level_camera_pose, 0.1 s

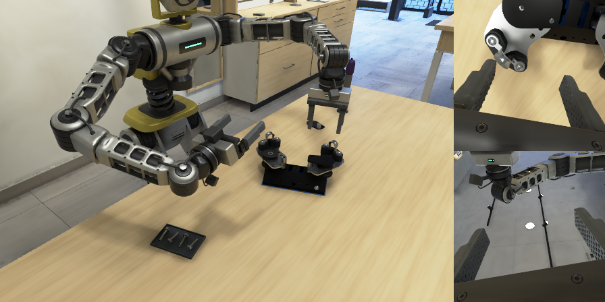R 38 376 761, 62 -25 74, -74 14 66, 96. L 288 472 931, 0 100 -1, -93 0 38, 72. Base. Camera 638, 0 51 86, 100 0 0
R509594440562475574426514566096 L572618483500600499407500538072 B500500500

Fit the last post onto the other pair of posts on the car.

L575619496500600500411500545065
